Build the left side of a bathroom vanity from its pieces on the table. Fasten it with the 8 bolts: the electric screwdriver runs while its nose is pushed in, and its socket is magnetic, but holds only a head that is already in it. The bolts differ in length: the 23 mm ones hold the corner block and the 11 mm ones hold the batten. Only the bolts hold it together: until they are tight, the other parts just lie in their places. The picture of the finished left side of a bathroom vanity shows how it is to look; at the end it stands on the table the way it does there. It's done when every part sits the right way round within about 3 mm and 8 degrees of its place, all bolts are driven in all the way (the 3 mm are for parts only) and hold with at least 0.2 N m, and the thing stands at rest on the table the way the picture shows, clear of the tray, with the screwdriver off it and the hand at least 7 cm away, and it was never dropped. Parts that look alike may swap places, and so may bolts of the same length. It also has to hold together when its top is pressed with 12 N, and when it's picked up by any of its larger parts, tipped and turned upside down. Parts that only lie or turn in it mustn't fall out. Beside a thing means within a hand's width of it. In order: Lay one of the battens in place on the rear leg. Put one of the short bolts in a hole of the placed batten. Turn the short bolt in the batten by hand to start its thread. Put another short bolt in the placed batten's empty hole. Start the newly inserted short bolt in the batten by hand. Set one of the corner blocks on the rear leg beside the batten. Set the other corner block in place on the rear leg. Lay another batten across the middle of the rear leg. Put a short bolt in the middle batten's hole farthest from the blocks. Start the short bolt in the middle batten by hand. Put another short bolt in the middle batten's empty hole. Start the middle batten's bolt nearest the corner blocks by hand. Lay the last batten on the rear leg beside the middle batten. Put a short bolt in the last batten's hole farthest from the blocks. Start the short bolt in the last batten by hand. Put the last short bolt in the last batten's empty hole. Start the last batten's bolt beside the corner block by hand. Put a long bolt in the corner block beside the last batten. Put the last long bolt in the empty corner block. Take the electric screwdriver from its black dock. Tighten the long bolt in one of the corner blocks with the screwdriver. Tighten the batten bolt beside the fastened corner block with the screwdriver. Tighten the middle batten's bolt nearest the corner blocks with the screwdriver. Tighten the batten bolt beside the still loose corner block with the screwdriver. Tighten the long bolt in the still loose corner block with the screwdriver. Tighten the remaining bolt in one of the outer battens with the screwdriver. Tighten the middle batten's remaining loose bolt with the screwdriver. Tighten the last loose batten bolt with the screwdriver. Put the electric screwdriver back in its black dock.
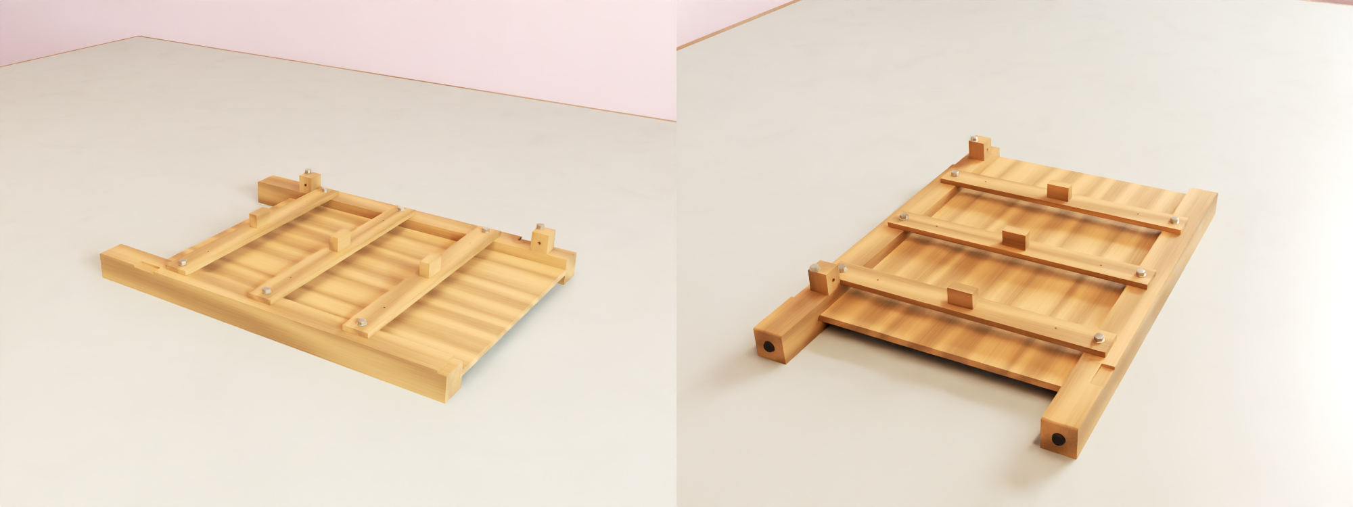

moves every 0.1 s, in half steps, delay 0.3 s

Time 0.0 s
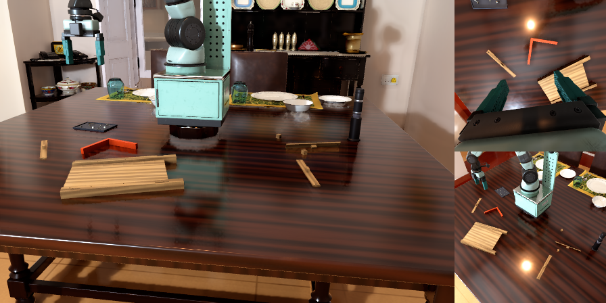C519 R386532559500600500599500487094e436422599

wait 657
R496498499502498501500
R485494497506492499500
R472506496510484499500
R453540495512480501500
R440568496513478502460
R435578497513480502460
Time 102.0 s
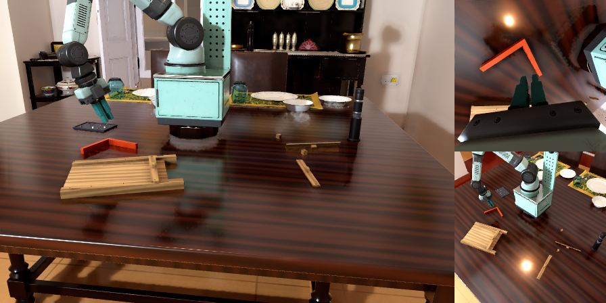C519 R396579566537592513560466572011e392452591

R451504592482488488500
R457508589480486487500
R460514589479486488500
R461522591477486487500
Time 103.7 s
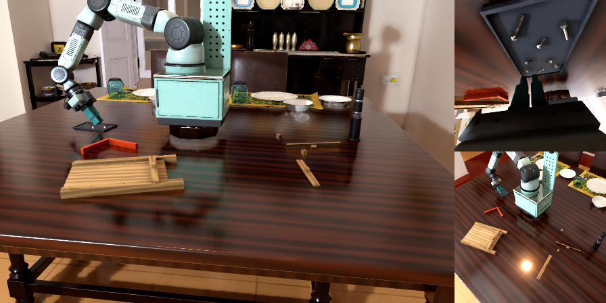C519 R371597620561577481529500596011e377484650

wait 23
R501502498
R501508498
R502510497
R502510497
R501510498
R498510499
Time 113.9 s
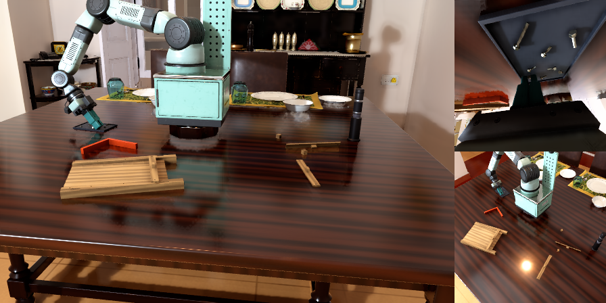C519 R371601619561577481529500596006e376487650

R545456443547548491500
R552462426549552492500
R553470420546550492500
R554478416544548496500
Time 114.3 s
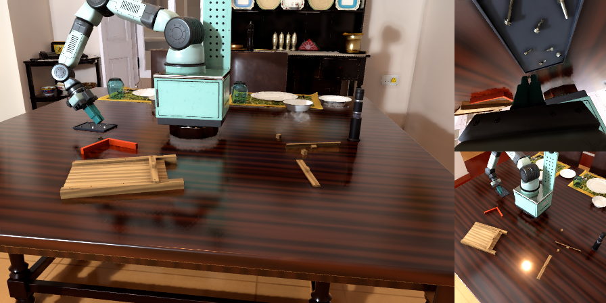C519 R376592614560578484546483587006e377474641

R553484417540544498500
R551486416536542497500
R551486416536540497500
R553488413534538499500
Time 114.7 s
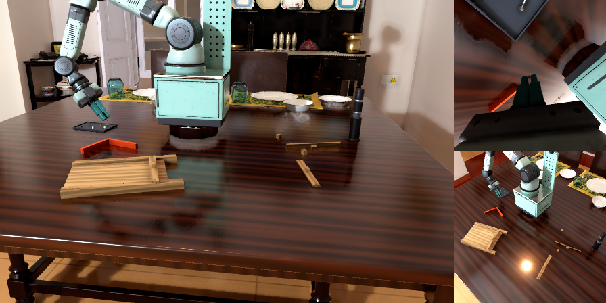C519 R389586594558581490573454550006e379463621

R560490410533538501500
R562494411532540499500
R562496411531542501500
R562496411532542502500
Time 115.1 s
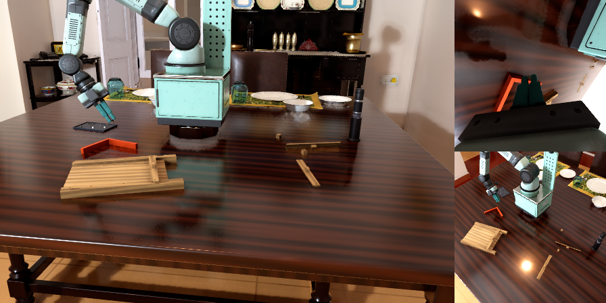C519 R399584578556583494582446519006e384458602

R564500411534544503500
R563508412535546504500
R562512414537548506500
R558512416539552507500
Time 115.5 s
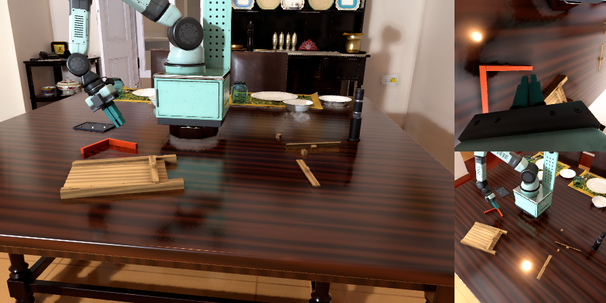C519 R413583559553585497583448480006e393456582

R557512418539558509500
R554514423541564511500
R548520431543566512500
R540526447542564513500
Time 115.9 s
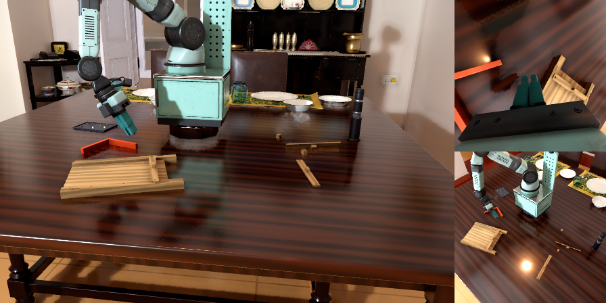C519 R427586539548588503566467433006e409457561

R531530461534556513500
R521534480519534508500
R512532493508516503500
R504516501
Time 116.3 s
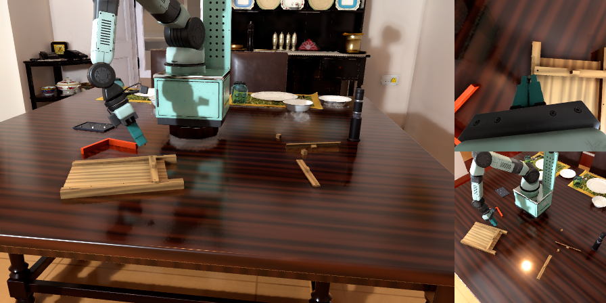C519 R436590528543590509533493406006e426461546

R502504501
hold
hold
hold
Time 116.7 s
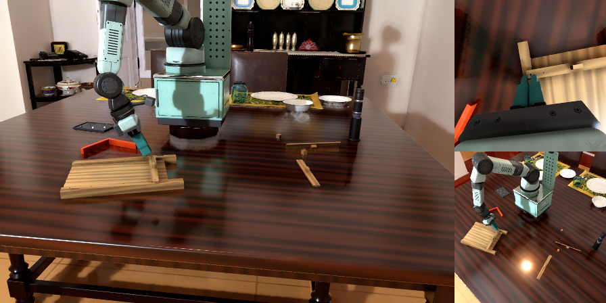C519 R438595526541591509522500402006e427465544

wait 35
R503500499
R506502499
R508502498
R510502499502500501500
hold
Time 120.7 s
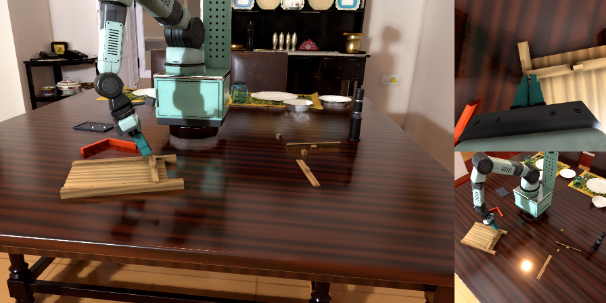C519 R439595526541591509522500403006e427465544

hold
hold
hold
hold
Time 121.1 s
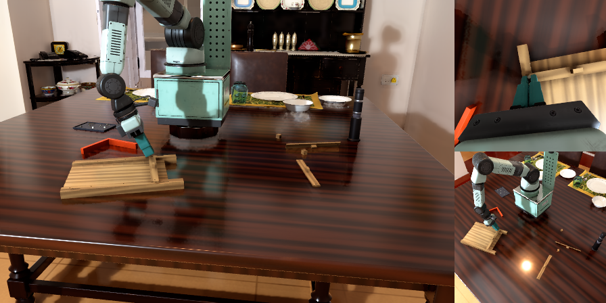C519 R440596526541591510522500403006e428465543

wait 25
R500502500
hold
R500502500
R500502500
R500502500
R500502500
R500502500
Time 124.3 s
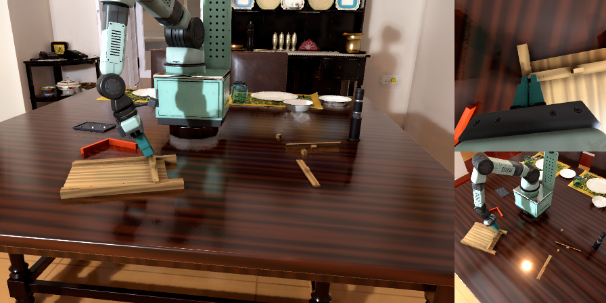C519 R440596526541591510522500403006e428465543

R500502500
R500502500
R500502500
R500502500
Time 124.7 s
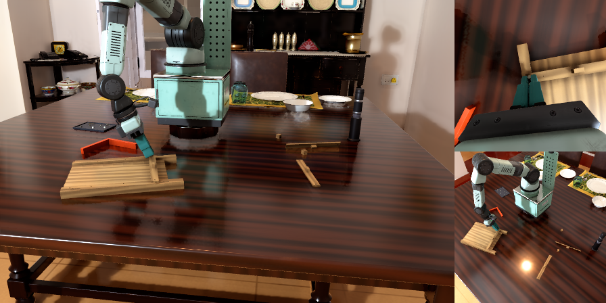C519 R440596526541591510522500403006e428465543

R500504500
hold
R500502500
R500500500
